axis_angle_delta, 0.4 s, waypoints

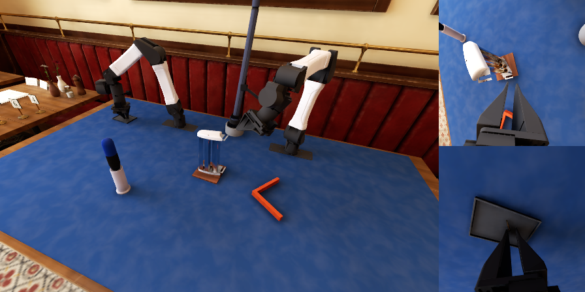R 124 -609 16, 8 6 -100, -50 87 1, 15. L 269 87 191, 14 -51 -85, -81 43 -40, 15. Camera 900 226 560, -77 -26 -58, -35 94 4

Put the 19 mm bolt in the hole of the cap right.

right position: 0.0 -0.1 0.0; rotation: -0.82 -0.52 0.24 0.2; gripper: 0.4
left position: 0.0 0.0 0.0
